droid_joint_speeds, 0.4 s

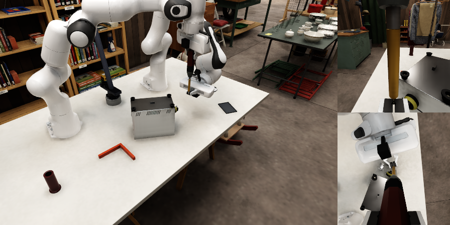R joints 32 28 22 65 -10 88 -26, 533 143 442, 0 0 -100, 98 -21 0, 34. L joints -6 14 8 138 93 82 28, 531 150 230, 8 -99 -6, -100 -8 0, 2. Camera 1175 -675 847, -57 58 -58, 72 70 0

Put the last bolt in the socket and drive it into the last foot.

[-0.01, -0.01, 0.00, 0.05, 0.00, -0.04, 0.00, 0.70, 0.00, 0.00, 0.00, 0.00, 0.00, 0.00, 0.00, 0.93]
